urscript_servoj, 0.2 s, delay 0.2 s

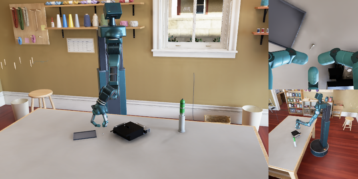R joints 18 27 90 -35 -101 -110, 512 -192 815, 12 5 -99, 12 99 7, 20, tips 0 -19 137, 16 9 136, -15 9 136. Torso joints 616. Base. Camera 2024 -388 1548, -92 25 -30, 28 96 -3
servoj([0.3147, 0.4687, 1.5683, -0.6072, -1.7559, -1.9275])
rq_move(221)
set_thumb([0.000, -0.019, 0.137])
set_index([0.016, 0.009, 0.136])
set_middle([-0.015, 0.009, 0.136])
set_torso([0.616])
set_base([0.000, 0.000, 0.0000])

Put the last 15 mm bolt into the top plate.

servoj([0.2953, 0.4909, 1.4499, -0.6654, -1.8989, -1.4827])
rq_move(220)
set_index([0.016, 0.010, 0.137])
